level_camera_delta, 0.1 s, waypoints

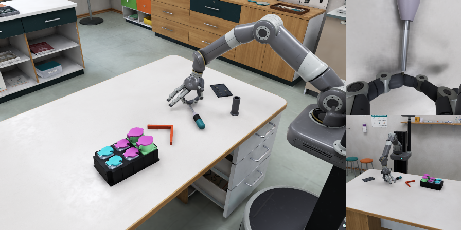R 98 893 1400, -20 98 -6, -94 -21 -27, 0, tips 0 -11 158, 30 117 164, 0 6 160, -30 112 166. Base. Camera 915, 1 57 82, 100 -1 0

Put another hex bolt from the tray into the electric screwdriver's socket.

R499501503t500502498i500500500m500499500r500501500 B500500500
